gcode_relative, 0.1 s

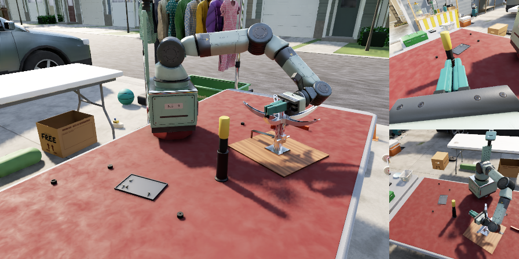R 307 -367 221, -96 -21 -17, -21 98 0, 6. Camera -134 -1239 548, 18 90 -40, 98 -19 1

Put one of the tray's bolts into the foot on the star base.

G91 G1 X0.0 Y0.0 Z0.0 A0.0 B0.0 C0.0 S0.4
